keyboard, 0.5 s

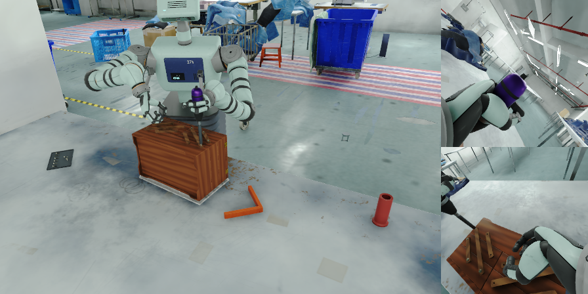R -218 495 1109, 81 59 1, -35 49 -80, 4, tips 15 27 91, 15 52 92, 6 37 62. L -124 393 958, -79 -7 -61, -61 -1 79, 0, tips 11 -36 97, 17 -27 98, 5 -37 69. Base. Camera 750, -2 49 87, 100 4 0

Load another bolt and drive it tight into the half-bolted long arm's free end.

R> x1 L> d1 f6 s1
